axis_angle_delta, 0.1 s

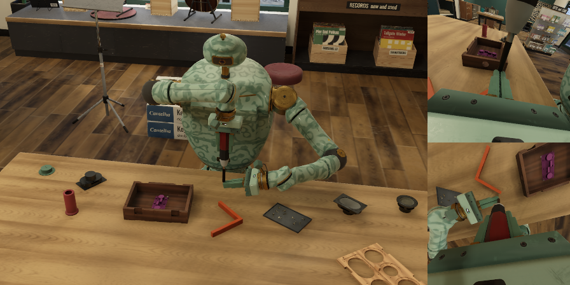R 508 50 245, 1 0 -100, -5 -100 0, 31. L 512 61 95, 0 -97 -23, -100 0 0, 1. Base. Camera 1918 236 1089, -86 -14 -50, -16 99 1

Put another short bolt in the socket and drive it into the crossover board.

right position: 0.0 0.0 0.2; rotation: 0.71 -0.70 -0.09 0.2; gripper: 2.1
left position: 0.0 0.0 0.0; rotation: 0.16 0.95 0.28 0.1; gripper: 0.3
base: 0.0 0.0 0.0
